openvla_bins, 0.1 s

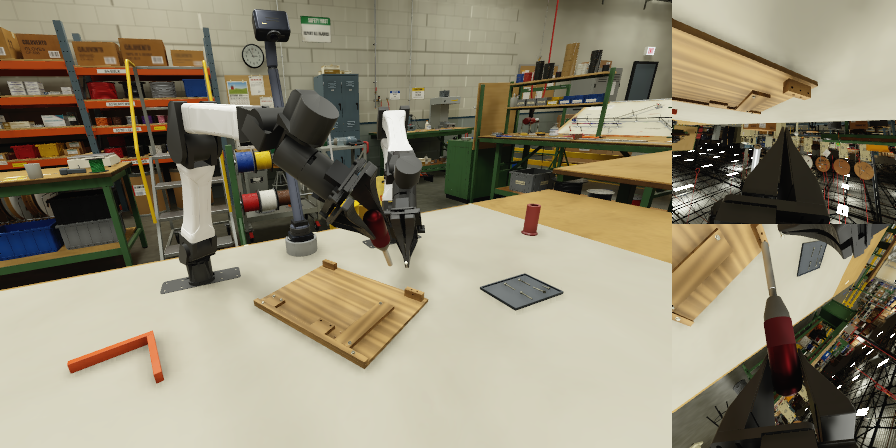R 67 4 524, 81 59 2, 56 -78 28, 35. L 160 86 692, -11 84 -53, 95 -6 -30, 1. Camera 1161, -5 -94 -33

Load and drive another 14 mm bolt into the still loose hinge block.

135 127 132 129 127 127 85 127 127 128 128 129 128 2
